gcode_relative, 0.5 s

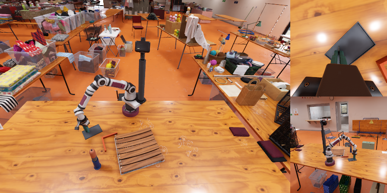R 433 -78 16, -5 -2 -100, -46 89 0, 6. Camera 667 728 979, -61 -50 -62, -66 75 5

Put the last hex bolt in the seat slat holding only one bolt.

G91 G1 X0.4 Y7.8 Z24.9 A-1.5 B1.0 C7.0 S0.0
